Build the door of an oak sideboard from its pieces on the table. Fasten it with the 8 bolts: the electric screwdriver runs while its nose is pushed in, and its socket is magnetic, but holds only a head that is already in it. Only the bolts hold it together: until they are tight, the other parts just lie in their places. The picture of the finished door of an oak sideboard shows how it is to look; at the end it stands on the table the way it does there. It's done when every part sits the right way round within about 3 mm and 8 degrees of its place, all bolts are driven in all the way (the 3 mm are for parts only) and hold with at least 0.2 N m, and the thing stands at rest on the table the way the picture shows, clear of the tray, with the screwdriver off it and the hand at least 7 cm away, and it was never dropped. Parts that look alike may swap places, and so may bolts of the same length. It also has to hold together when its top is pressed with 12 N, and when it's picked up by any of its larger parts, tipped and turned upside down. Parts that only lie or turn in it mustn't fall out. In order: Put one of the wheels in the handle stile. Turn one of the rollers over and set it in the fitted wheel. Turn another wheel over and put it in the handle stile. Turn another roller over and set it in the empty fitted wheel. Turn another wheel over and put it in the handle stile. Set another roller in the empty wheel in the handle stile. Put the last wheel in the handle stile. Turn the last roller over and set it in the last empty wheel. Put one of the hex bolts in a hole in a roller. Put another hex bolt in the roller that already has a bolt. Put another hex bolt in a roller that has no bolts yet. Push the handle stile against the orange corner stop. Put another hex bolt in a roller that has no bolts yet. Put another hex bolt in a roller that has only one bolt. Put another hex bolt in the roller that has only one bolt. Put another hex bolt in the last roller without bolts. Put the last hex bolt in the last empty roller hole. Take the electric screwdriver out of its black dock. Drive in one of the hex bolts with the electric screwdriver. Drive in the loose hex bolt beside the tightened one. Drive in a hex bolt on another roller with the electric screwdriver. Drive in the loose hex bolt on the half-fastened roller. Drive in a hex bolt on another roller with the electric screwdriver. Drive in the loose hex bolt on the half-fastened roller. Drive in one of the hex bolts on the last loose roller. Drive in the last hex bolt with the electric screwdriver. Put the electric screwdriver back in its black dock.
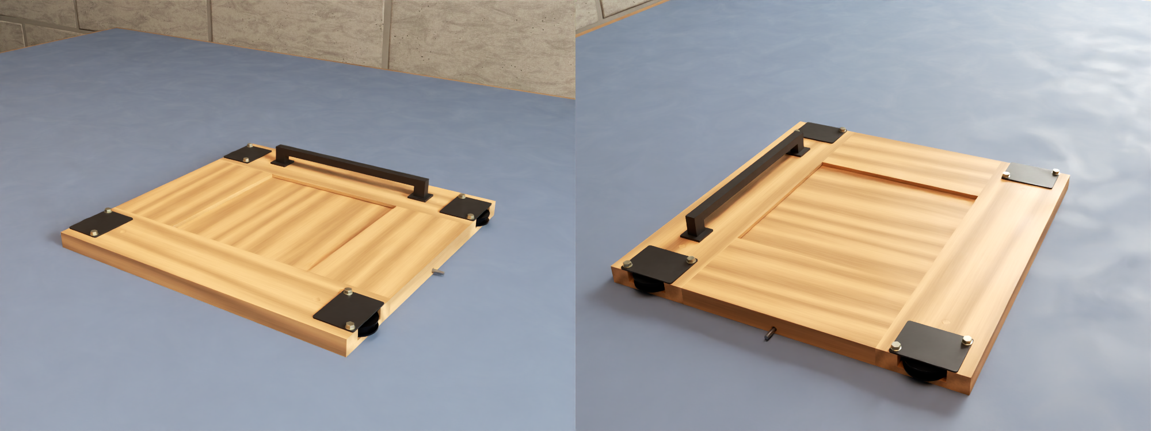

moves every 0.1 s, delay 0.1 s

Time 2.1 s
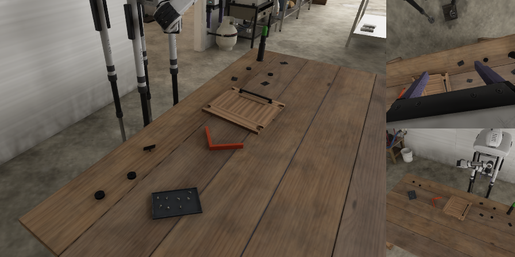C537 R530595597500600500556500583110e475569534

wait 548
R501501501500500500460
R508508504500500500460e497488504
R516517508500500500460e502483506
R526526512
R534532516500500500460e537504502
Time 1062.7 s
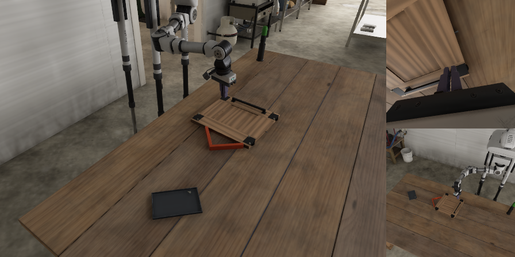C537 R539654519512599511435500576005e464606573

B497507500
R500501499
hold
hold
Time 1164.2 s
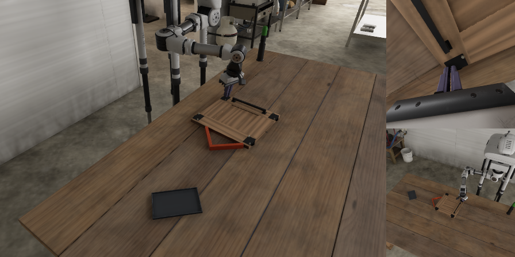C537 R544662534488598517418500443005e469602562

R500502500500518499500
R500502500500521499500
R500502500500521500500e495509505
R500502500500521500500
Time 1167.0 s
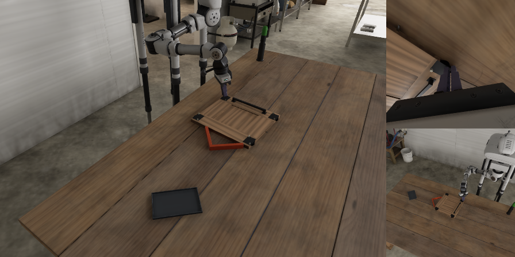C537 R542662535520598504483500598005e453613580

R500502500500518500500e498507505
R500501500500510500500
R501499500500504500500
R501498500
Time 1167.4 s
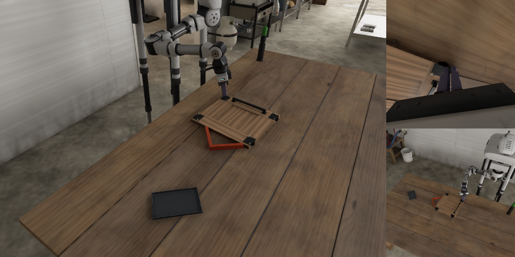C537 R541662535520598500499500600005e453615582

hold
R500497500
hold
hold
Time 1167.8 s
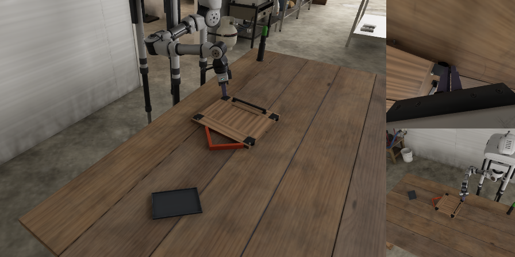C537 R542662535520598500499500600005e453615582

hold
hold
hold
hold
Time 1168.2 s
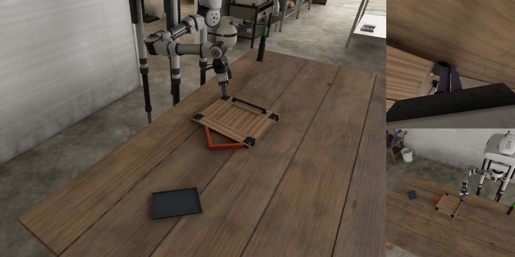C537 R542662535520598500499500600005e453615582

hold
R500499500
R500500500
R500501500500500500515
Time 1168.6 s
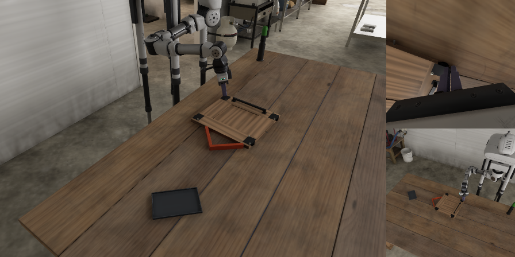C537 R542662535520598500499500600005e453615582

R500500500500500500507
hold
hold
hold
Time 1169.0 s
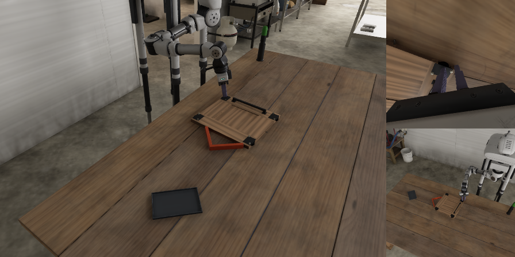C537 R542662535520598500499500600019e453615582

hold
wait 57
R500497500
R500490500
R500484501500499500500
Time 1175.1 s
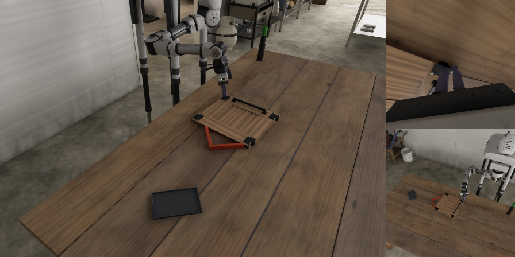C537 R542662535520598500499500600012e453615582

R502482503500497500500
R508482508500492500540
R517480517500483501540
R526478526500474502540
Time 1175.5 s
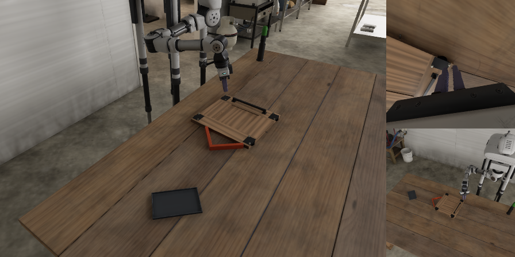C537 R544654537520598502491500600012e454610578

R533477532499468502539
R537478534499466502500
R537479537499466502500e532487467
R536480539499467502500
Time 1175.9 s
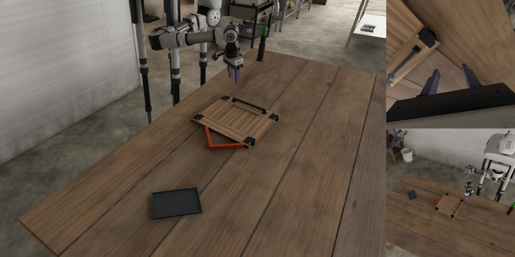C537 R557645550514599508449500586056e464603566

R533481541499468502500
R531480541499469501500
R530481541499470501500e544488474
R531481541499470501500
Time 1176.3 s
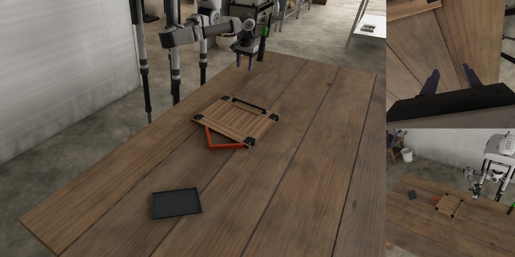C537 R571637567507599511416500555056e481597554

R530481542499471501500
R529482543499472500500e552477481
R528483545499472500500e553466486
R528484546499472500500
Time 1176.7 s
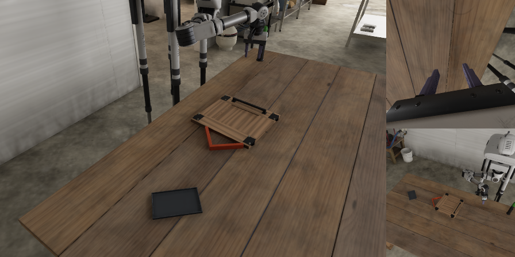C537 R583629584501599511401500516056e503587546

R527485546498472500500
R526483545498472499500
R524482546499472499500
R524482547499472499500
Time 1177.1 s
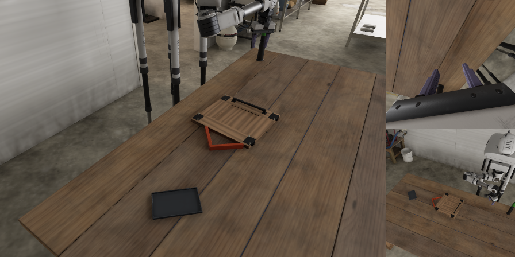C537 R594622603497600507403499476056e528578544

R524482548499471499500e565487513
R522483548499470499500
R519481549499469499500
R517479549499469498500
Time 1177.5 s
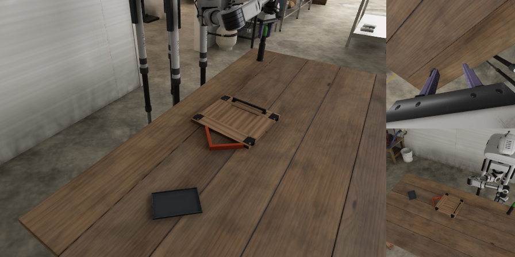C537 R603615623496600504421499438056e555572551

R514479550499468498500e555489530
R512479549499468498500
R510480548499469498500
R509482543500471498500
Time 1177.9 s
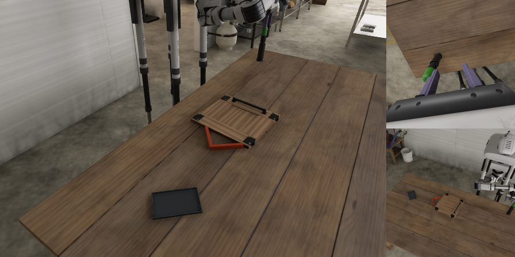C537 R609606643497600500457499410056e576566565

R507485536500475498500
R506488528500481498500
R504492520500487499500
R502495513501492499500
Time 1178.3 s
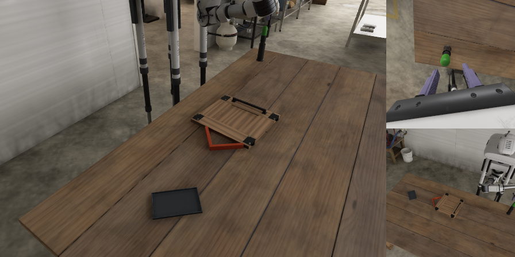C537 R612600657500600499488499401056e586564575

hold
R500499501500499500500
hold
hold
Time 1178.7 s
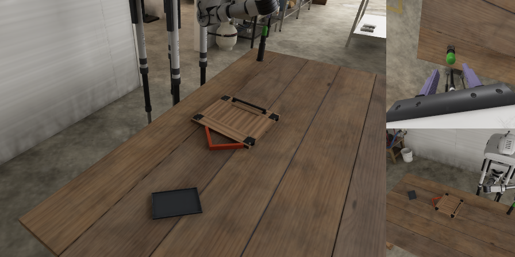C537 R612599659500600500494500400056e587563576

hold
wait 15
R500503500500500500494
R500514499e502510497
R501528499
